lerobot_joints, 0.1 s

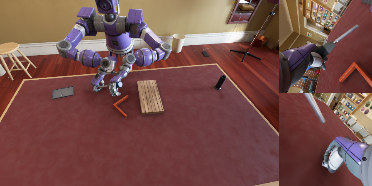R joints 112 18 -103 106 49 -103 134, 486 -38 5, -1 0 -100, 74 -68 -1, 0, tips 18 41 105, 19 54 107, 7 45 62, -11 43 56. L joints 97 51 -68 112 32 -52 17, 630 148 143, 54 18 -82, -66 69 -29, 0, tips 19 -68 114, 22 -74 125, 5 -42 121, -13 -61 121. Torso joints 333. Base. Camera 1212 335 789, -68 -6 -73, -11 99 2
{"right_j1.pos": 111.8, "right_j2.pos": 17.5, "right_j3.pos": -103.4, "right_j4.pos": 106.4, "right_j5.pos": 49.1, "right_j6.pos": -103.4, "right_j7.pos": 134.3, "right_grip.pos": 0, "right_thumb_x.pos": 17.7, "right_thumb_y.pos": 41.3, "right_thumb_z.pos": 104.6, "right_index_x.pos": 19.4, "right_index_y.pos": 54.3, "right_index_z.pos": 106.5, "right_middle_x.pos": 6.6, "right_middle_y.pos": 45.0, "right_middle_z.pos": 62.4, "right_ring_x.pos": -10.7, "right_ring_y.pos": 42.7, "right_ring_z.pos": 56.1, "left_j1.pos": 96.5, "left_j2.pos": 51.4, "left_j3.pos": -67.5, "left_j4.pos": 112.0, "left_j5.pos": 31.8, "left_j6.pos": -51.7, "left_j7.pos": 17.3, "left_grip.pos": 0, "left_thumb_x.pos": 19.0, "left_thumb_y.pos": -68.0, "left_thumb_z.pos": 114.5, "left_index_x.pos": 22.1, "left_index_y.pos": -73.6, "left_index_z.pos": 124.9, "left_middle_x.pos": 5.0, "left_middle_y.pos": -41.9, "left_middle_z.pos": 121.0, "left_ring_x.pos": -12.6, "left_ring_y.pos": -61.3, "left_ring_z.pos": 121.3, "t1.pos": 333.5, "forward.pos": 0.0, "left.pos": 0.0, "turn_left.pos": 0.0}

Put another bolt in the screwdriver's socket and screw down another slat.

{"right_j1.pos": 112.6, "right_j2.pos": 17.8, "right_j3.pos": -102.3, "right_j4.pos": 107.2, "right_j5.pos": 50.2, "right_j6.pos": -104.5, "right_j7.pos": 133.9, "right_grip.pos": 0, "right_thumb_x.pos": 18.3, "right_thumb_y.pos": 45.1, "right_thumb_z.pos": 102.6, "right_index_x.pos": 20.0, "right_index_y.pos": 50.9, "right_index_z.pos": 104.9, "right_middle_x.pos": 6.5, "right_middle_y.pos": 45.1, "right_middle_z.pos": 63.2, "right_ring_x.pos": -10.8, "right_ring_y.pos": 42.7, "right_ring_z.pos": 56.0, "left_j1.pos": 96.6, "left_j2.pos": 51.5, "left_j3.pos": -67.5, "left_j4.pos": 112.1, "left_j5.pos": 32.1, "left_j6.pos": -51.7, "left_j7.pos": 17.3, "left_grip.pos": 0, "left_thumb_x.pos": 21.6, "left_thumb_y.pos": -88.2, "left_thumb_z.pos": 99.2, "left_index_x.pos": 20.9, "left_index_y.pos": -63.2, "left_index_z.pos": 122.9, "left_middle_x.pos": 5.0, "left_middle_y.pos": -36.2, "left_middle_z.pos": 118.0, "left_ring_x.pos": -12.6, "left_ring_y.pos": -61.3, "left_ring_z.pos": 121.3, "t1.pos": 333.6, "forward.pos": 0.0, "left.pos": 0.1, "turn_left.pos": 0.0}
